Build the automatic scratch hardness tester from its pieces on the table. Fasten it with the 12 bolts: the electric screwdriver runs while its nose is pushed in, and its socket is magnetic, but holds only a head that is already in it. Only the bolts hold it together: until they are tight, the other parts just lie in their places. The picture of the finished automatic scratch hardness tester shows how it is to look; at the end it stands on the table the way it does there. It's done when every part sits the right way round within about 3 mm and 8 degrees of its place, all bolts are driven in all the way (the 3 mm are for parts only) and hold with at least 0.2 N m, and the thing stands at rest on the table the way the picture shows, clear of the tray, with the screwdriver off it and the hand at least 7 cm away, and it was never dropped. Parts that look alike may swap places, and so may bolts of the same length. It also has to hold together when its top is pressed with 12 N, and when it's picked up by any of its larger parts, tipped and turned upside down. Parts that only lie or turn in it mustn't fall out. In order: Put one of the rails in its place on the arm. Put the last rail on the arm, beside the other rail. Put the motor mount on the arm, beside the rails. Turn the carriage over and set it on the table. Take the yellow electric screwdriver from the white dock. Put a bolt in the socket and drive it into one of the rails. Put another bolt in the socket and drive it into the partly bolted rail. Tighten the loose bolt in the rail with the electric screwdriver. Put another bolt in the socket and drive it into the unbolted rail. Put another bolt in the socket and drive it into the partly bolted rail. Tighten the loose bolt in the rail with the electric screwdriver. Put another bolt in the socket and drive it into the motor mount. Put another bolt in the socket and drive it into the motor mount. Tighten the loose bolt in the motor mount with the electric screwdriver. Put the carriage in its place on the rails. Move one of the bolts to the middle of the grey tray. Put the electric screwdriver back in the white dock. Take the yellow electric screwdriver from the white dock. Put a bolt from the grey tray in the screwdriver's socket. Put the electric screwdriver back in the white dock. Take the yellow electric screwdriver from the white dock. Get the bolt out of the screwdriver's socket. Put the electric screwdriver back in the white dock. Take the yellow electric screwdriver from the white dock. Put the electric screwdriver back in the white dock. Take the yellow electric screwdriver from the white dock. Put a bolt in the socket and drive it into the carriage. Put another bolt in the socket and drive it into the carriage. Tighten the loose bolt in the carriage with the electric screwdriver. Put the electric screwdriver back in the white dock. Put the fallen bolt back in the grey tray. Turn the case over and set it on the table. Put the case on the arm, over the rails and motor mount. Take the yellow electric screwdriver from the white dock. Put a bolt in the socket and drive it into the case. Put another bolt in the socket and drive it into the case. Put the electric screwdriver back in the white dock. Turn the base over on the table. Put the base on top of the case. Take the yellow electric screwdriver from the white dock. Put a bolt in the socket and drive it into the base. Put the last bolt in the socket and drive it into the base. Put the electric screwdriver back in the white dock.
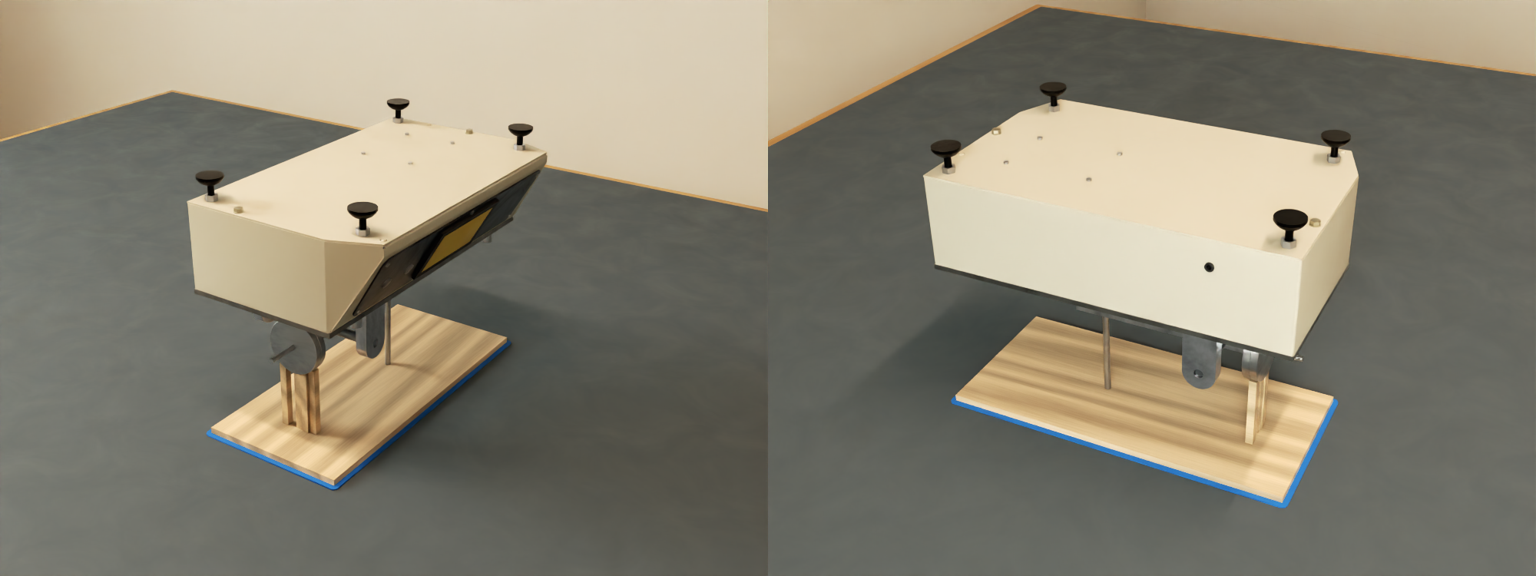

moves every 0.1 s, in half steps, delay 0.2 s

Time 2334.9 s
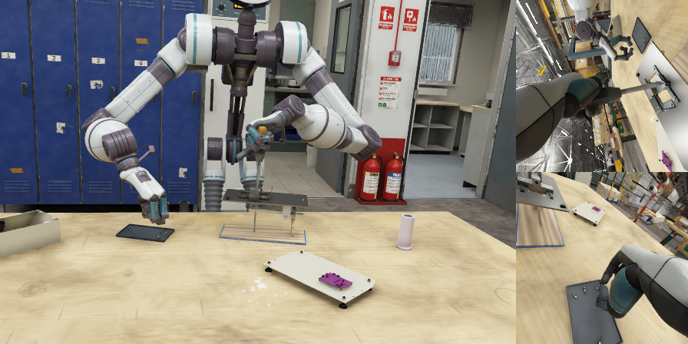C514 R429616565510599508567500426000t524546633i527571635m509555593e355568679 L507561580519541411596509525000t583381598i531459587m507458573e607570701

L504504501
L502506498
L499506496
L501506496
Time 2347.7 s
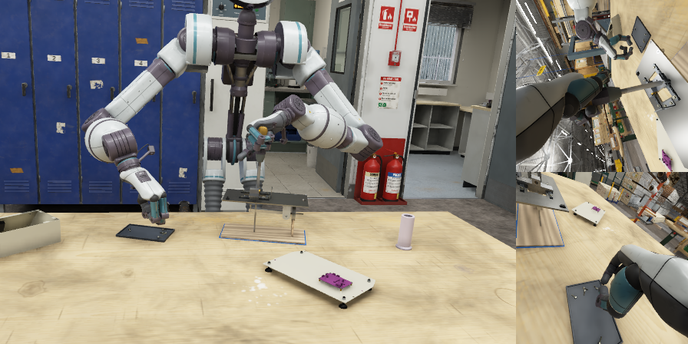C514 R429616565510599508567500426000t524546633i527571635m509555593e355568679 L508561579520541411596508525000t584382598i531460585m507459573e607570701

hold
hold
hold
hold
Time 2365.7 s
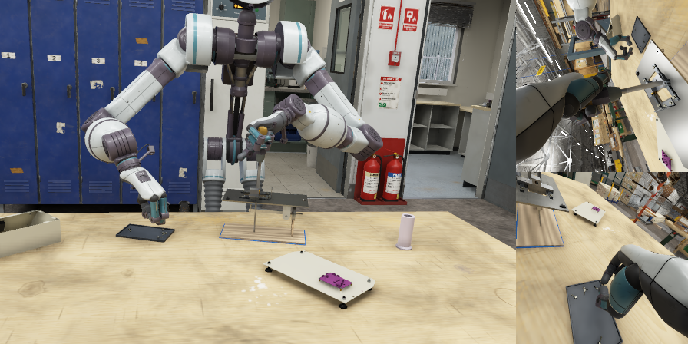C514 R429616565510599508567500426000t524546633i527571635m509555593e355568679 L508561579520541411596508525000t585382598i531460585m507458573e607570701

hold
hold
hold
hold
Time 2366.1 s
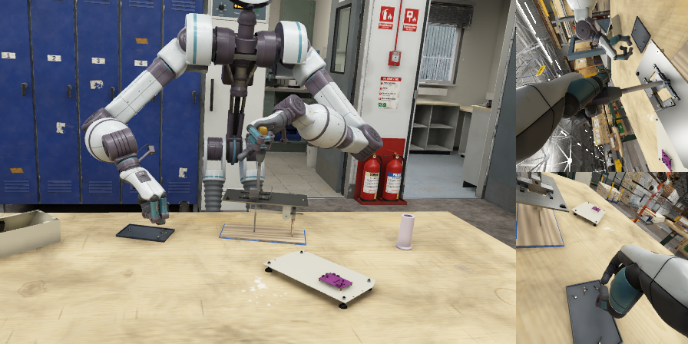C514 R429616565510599508567500426000t524546633i527571635m509555593e355568679 L508561579520541411596508525000t585382598i531460585m507458573e607570701

hold
hold
hold
hold
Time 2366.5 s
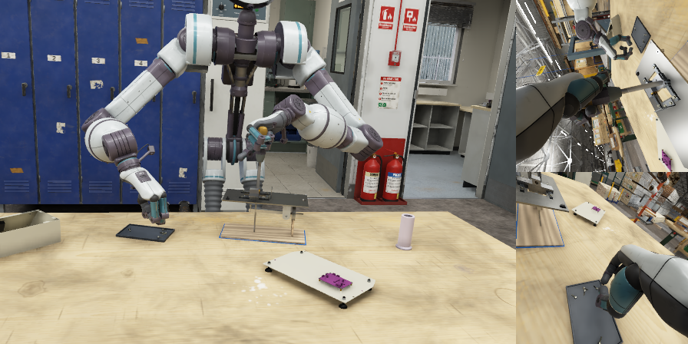C514 R429616565510599508567500426000t524546633i527571635m509555593e355568679 L508561579520541411596508525000t585382598i531460585m507458573e607570701

hold
hold
hold
hold
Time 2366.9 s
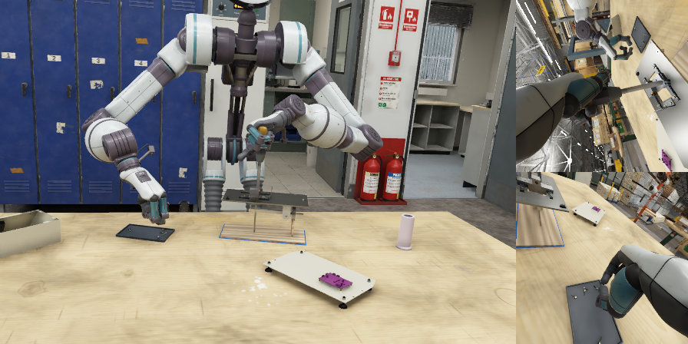C514 R429616565510599508567500426000t524546633i527571635m509555593e355568679 L508561579520541411596508525000t585382598i531460585m507458573e607570701

hold
hold
hold
hold
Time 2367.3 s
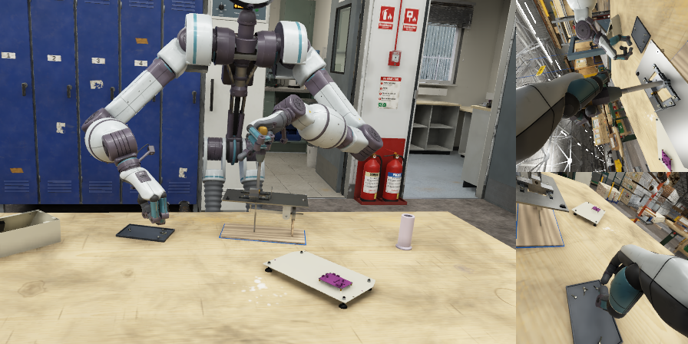C514 R429616565510599508567500426000t524546633i527571635m509555593e355568679 L508561579520541411596508525000t585382598i531460585m507458573e607570701

hold
hold
hold
hold
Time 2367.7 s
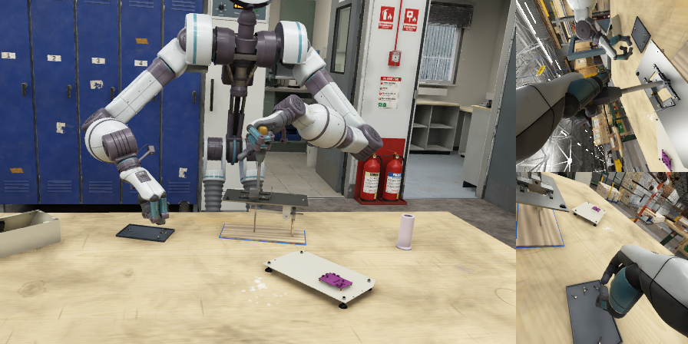C514 R429616565510599508567500426000t524546633i527571635m509555593e355568679 L508561579520541411596508525000t585382598i531460585m507458573e607570701

hold
hold
hold
hold
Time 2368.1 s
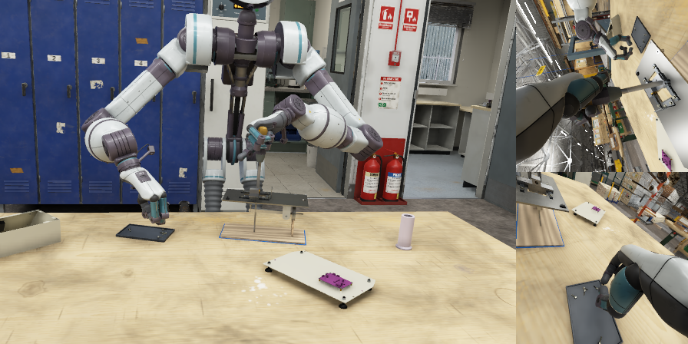C514 R429616565510599508567500426000t524546633i527571635m509555593e355568679 L508561579520541411596508525000t585382598i531460585m507458573e607570701

hold
hold
hold
hold
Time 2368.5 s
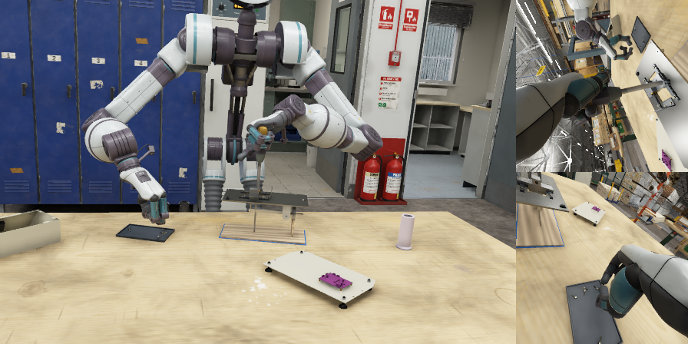C514 R429616565510599508567500426000t524546633i527571635m509555593e355568679 L508561579520541411596508525000t585382598i531460585m507458573e607570701

hold
hold
hold
hold
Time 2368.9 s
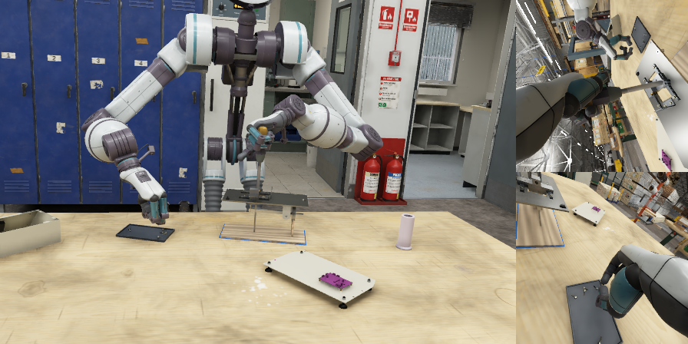C514 R429616565510599508567500426000t524546633i527571635m509555593e355568679 L508561579520541411596508525000t585382598i531460585m507458573e607570701

hold
hold
hold
hold
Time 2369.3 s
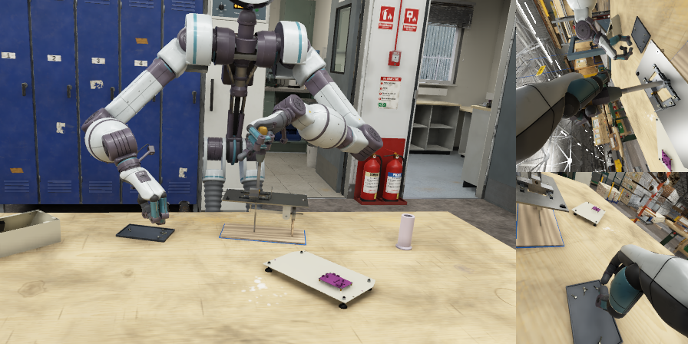C514 R429616565510599508567500426000t524546633i527571635m509555593e355568679 L508561579520541411596508525000t585382598i531460585m507458573e607570701

hold
hold
hold
hold
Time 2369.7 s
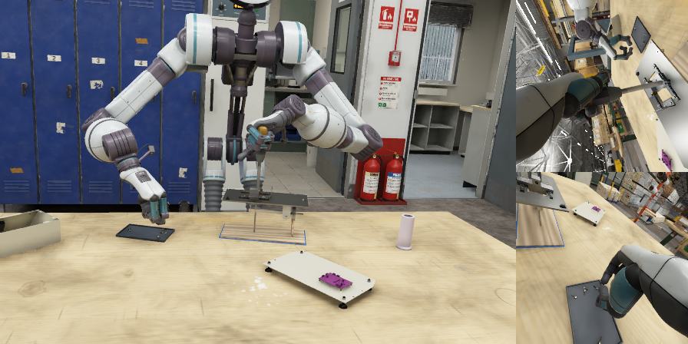C514 R429616565510599508567500426000t524546633i527571635m509555593e355568679 L508561579520541411596508525000t585382598i531460585m507458573e607570701

hold
hold
hold
hold
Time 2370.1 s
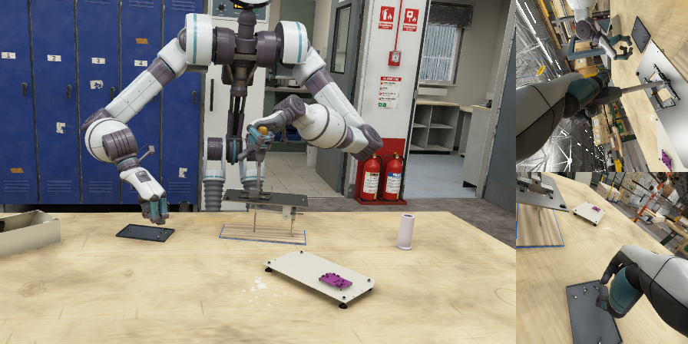C514 R429616565510599508567500426000t524546633i527571635m509555593e355568679 L508561579520541411596508525000t585382598i531460585m507458573e607570701

hold
hold
hold
hold
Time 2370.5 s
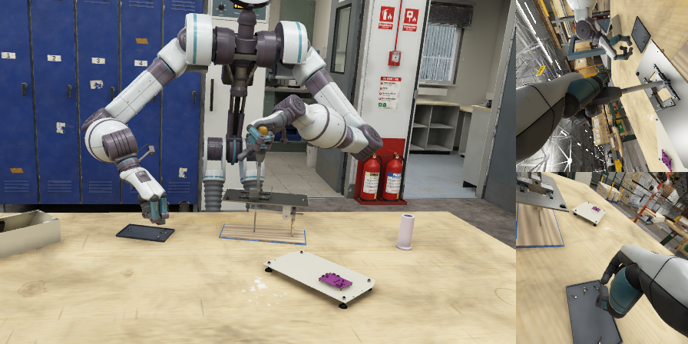C514 R429616565510599508567500426000t524546633i527571635m509555593e355568679 L508561579520541411596508525000t585382598i531460585m507458573e607570701

hold
hold
hold
hold
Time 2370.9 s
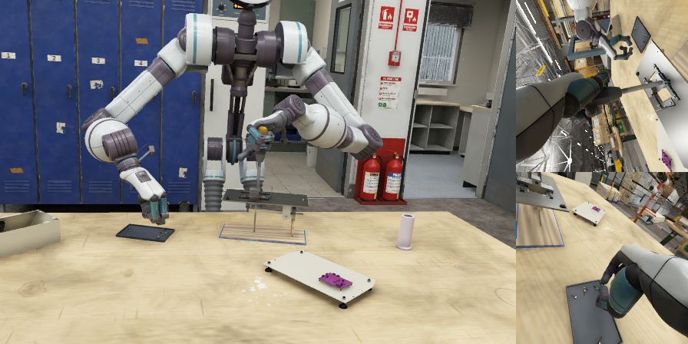C514 R429616565510599508567500426000t524546633i527571635m509555593e355568679 L508561579520541411596508525000t585382598i531460585m507458573e607570701

hold
hold
hold
hold
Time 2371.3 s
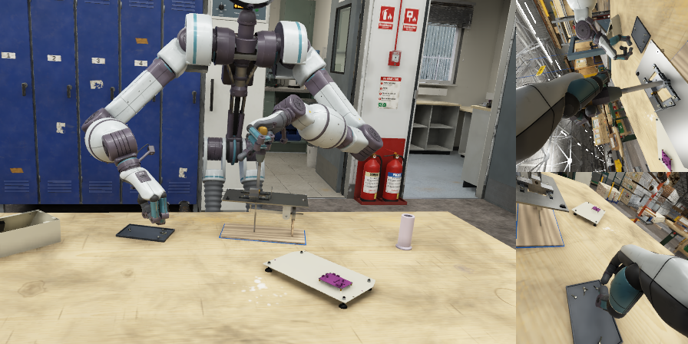C514 R429616565510599508567500426000t524546633i527571635m509555593e355568679 L508561579520541411596508525000t585382598i531460585m507458573e607570701

hold
hold
hold
hold
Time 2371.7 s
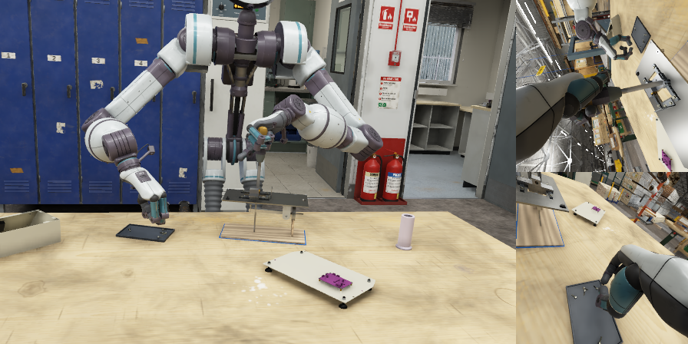C514 R429616565510599508567500426000t524546633i527571635m509555593e355568679 L508561579520541411596508525000t585382598i531460585m507458573e607570701

hold
hold
hold
hold
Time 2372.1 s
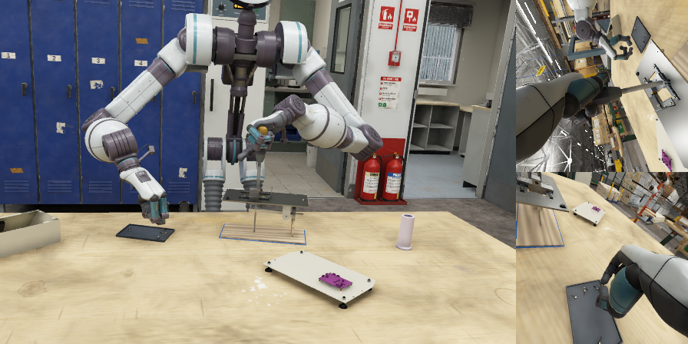C514 R429616565510599508567500426000t524546633i527571635m509555593e355568679 L508561579520541411596508525000t585382598i531460585m507458573e607570701

hold
hold
hold
hold
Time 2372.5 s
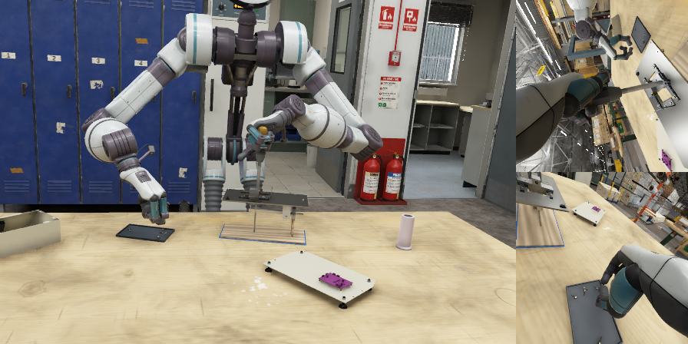C514 R429616565510599508567500426000t524546633i527571635m509555593e355568679 L508561579520541411596508525000t585382598i531460585m507458573e607570701

hold
hold
hold
hold
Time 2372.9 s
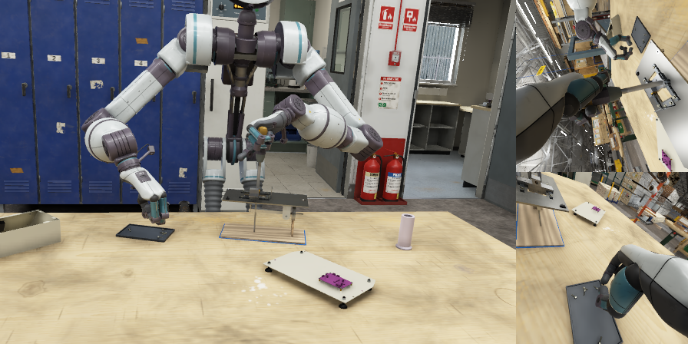C514 R429616565510599508567500426000t524546633i527571635m509555593e355568679 L508561579520541411596508525000t585382598i531460585m507458573e607570701

hold
hold
hold
hold
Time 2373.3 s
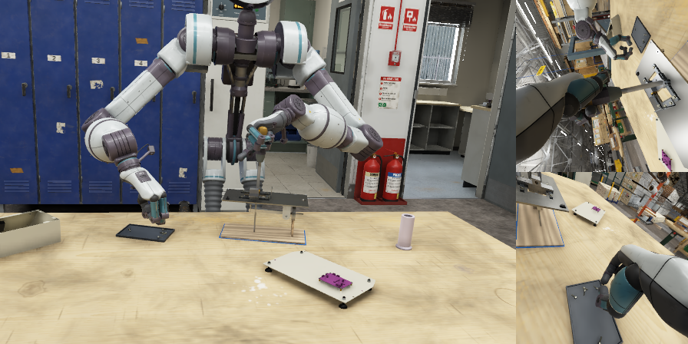C514 R429616565510599508567500426000t524546633i527571635m509555593e355568679 L508561579520541411596508525000t585382598i531460585m507458573e607570701

hold
hold
hold
hold
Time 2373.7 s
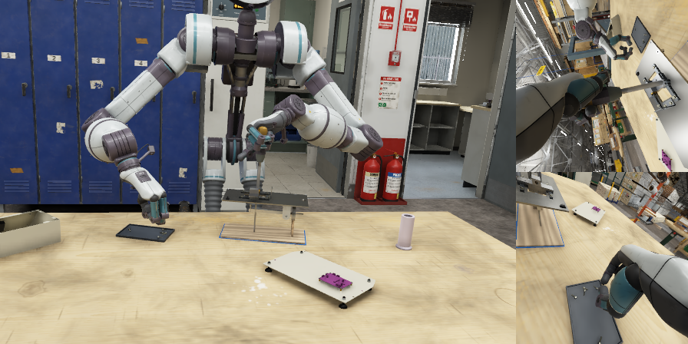C514 R429616565510599508567500426000t524546633i527571635m509555593e355568679 L508561579520541411596508525000t585382598i531460585m507458573e607570701

hold
hold
hold
hold
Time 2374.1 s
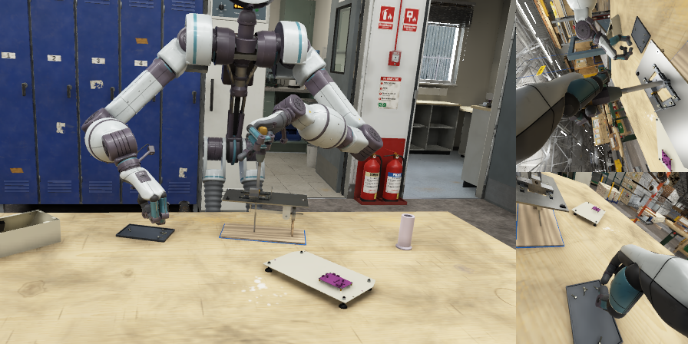C514 R429616565510599508567500426000t524546633i527571635m509555593e355568679 L508561579520541411596508525000t585382598i531460585m507458573e607570701

hold
hold
hold
hold
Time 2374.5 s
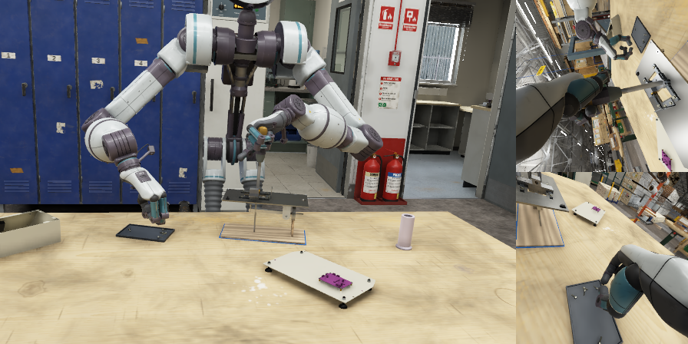C514 R429616565510599508567500426000t524546633i527571635m509555593e355568679 L508561579520541411596508525000t585382598i531460585m507458573e607570701

hold
hold
hold
hold
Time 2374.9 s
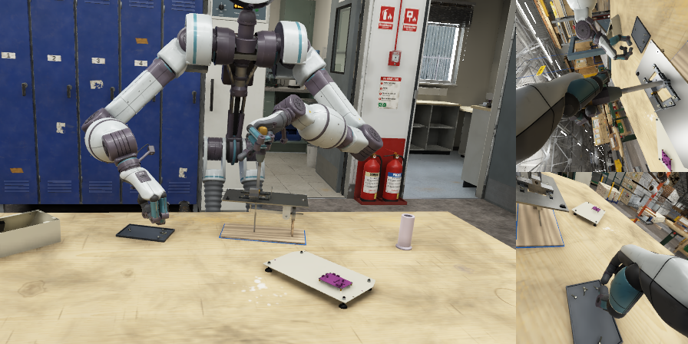C514 R429616565510599508567500426000t524546633i527571635m509555593e355568679 L508561579520541411596508525000t585382598i531460585m507458573e607570701

hold
hold
hold
hold
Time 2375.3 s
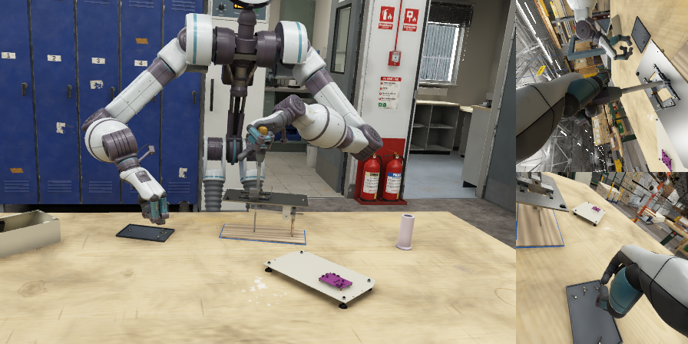C514 R429616565510599508567500426000t524546633i527571635m509555593e355568679 L508561579520541411596508525000t585382598i531460585m507458573e607570701

hold
hold
hold
hold
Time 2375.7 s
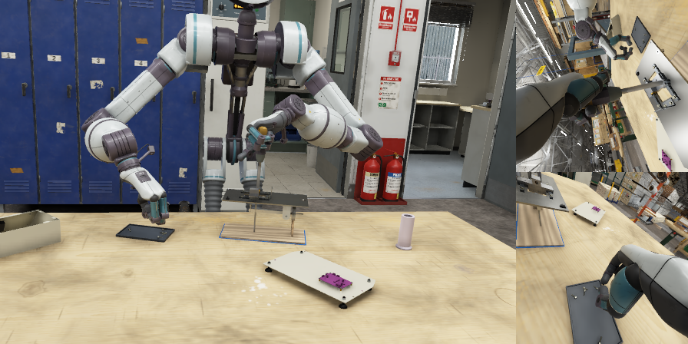C514 R429616565510599508567500426000t524546633i527571635m509555593e355568679 L508561579520541411596508525000t585382598i531460585m507458573e607570701

hold
hold
hold
hold
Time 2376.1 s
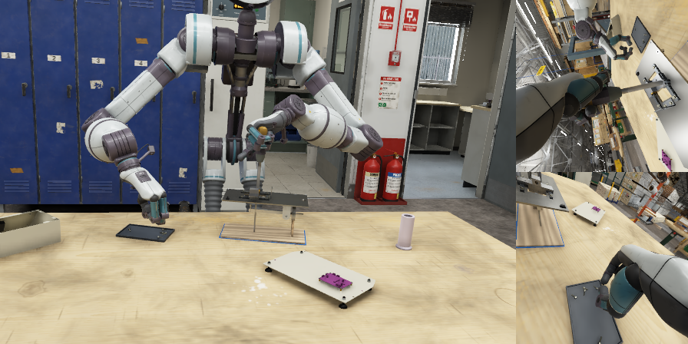C514 R429616565510599508567500426000t524546633i527571635m509555593e355568679 L508561579520541411596508525000t585382598i531460585m507458573e607570701

hold
hold
hold
hold
